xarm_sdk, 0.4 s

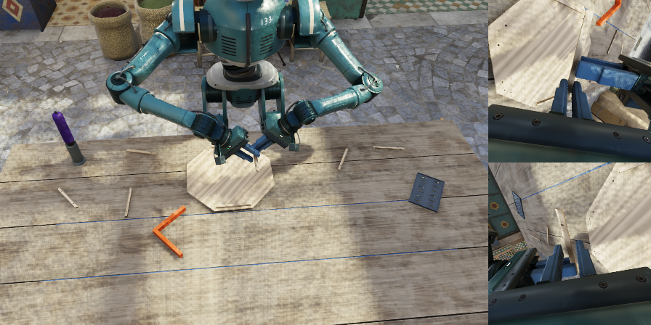R 457 -12 155, -1 72 -69, 0 -69 -72, 22. L 421 3 153, -1 -71 -70, 1 -70 71, 9. Base. Camera 1293 -118 1064, -66 6 -75, 9 100 0
right.set_servo_cartesian([456.8, -11.8, 154.9, -134.0, 0.3, 0.1])
right.set_gripper_position(169)
left.set_servo_cartesian([420.9, 2.7, 152.8, 134.8, 0.6, -0.1])
left.set_gripper_position(68)
base.move(0.0, 0.0, 0.0)

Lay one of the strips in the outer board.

right.set_servo_cartesian([457.4, -8.2, 151.3, -134.0, 0.1, 0.1])
right.set_gripper_position(0)
left.set_servo_cartesian([420.9, 2.6, 152.8, 134.8, 0.6, -0.1])
left.set_gripper_position(0)
